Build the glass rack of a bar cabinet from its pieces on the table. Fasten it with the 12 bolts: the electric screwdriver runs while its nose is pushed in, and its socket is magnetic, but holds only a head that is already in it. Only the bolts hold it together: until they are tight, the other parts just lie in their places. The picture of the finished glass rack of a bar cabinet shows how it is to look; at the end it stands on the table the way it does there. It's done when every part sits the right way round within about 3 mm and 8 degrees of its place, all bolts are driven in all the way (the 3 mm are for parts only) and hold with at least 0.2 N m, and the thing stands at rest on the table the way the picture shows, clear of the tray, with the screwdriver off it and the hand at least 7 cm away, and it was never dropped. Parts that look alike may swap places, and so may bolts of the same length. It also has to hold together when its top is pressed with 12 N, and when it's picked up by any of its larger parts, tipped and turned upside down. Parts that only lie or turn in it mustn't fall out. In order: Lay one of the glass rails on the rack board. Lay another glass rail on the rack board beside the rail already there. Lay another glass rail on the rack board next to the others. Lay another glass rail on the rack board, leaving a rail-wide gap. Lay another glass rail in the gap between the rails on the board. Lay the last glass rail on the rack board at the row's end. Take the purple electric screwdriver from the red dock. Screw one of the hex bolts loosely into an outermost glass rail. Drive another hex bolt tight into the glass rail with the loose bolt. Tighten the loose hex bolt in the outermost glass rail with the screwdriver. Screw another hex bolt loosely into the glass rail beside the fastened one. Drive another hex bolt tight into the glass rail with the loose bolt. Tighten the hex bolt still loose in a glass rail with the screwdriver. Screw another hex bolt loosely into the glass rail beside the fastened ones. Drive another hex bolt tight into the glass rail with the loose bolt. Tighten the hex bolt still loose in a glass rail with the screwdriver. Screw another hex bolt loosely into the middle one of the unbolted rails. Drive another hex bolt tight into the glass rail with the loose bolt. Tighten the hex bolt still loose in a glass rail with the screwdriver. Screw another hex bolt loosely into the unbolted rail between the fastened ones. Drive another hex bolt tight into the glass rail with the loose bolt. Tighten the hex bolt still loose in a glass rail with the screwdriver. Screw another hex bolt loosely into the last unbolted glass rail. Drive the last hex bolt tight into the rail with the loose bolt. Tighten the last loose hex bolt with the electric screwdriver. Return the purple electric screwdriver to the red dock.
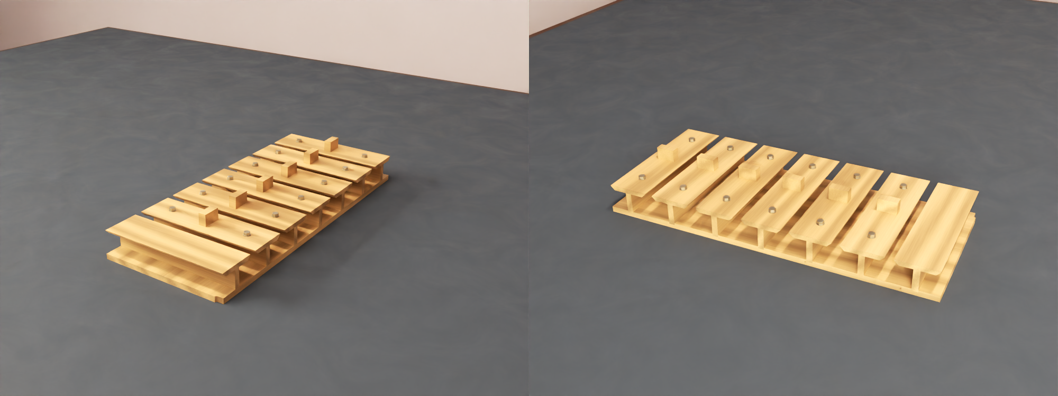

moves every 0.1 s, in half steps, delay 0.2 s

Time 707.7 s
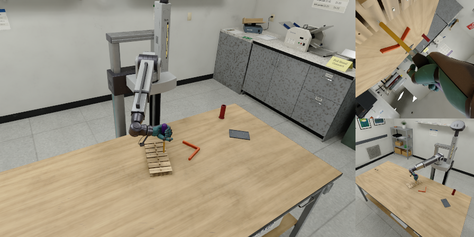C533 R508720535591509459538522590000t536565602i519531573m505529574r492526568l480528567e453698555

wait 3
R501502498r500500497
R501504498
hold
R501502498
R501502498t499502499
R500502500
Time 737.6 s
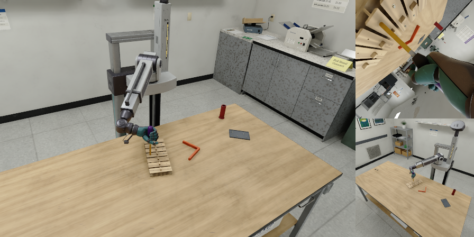C533 R485722526573511433564523573000t536565602i519531574m505529574r492526568l480528567e436699563

hold
hold
hold
hold
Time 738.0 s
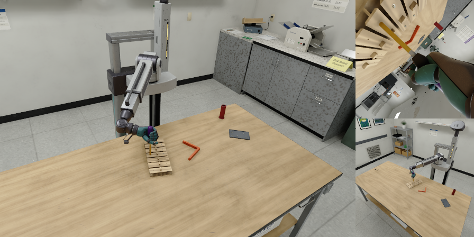C533 R485722526573511433564523573000t536566601i519531574m505529574r492526568l480528567e436699563

Rt499502500
hold
hold
Rr500499495
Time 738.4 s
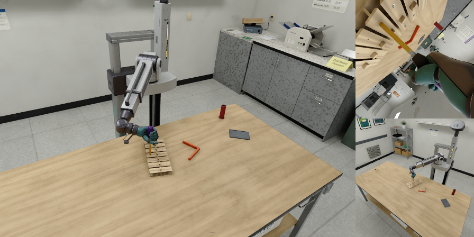C533 R485722526573511433564523573000t536565602i519531574m505529574r492526568l480528567e436699563

hold
Rl503501485
hold
hold
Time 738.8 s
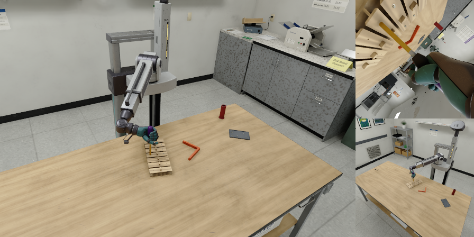C533 R485722526573511433564523573000t536565602i519531574m505529574r492526568l480528567e436699563

Rr500500495
Rl502500485
hold
hold
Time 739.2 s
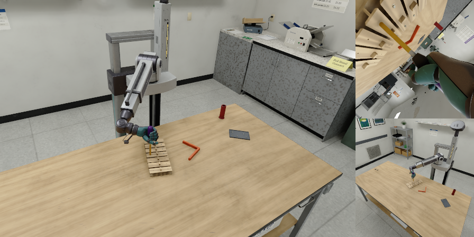C533 R485722526573511433564523573000t536565602i519531574m505529574r492526568l480528567e436699563

hold
Rt498503498
hold
hold
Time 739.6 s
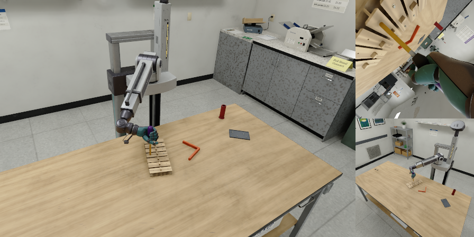C533 R485722526573511433564523573000t536565602i519531574m505529574r492526568l480527567e436699563

hold
hold
Rr500501495
Ri501499495
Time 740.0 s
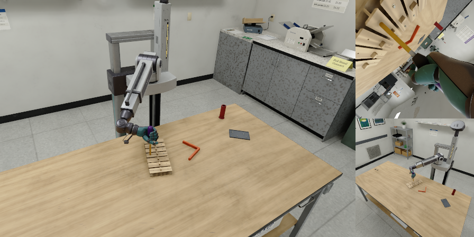C533 R485722526573511433564523573000t536565601i519531574m505529574r492526568l480527567e436699563

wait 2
Rl502501486
hold
Rt498502499r500500496
R500502500
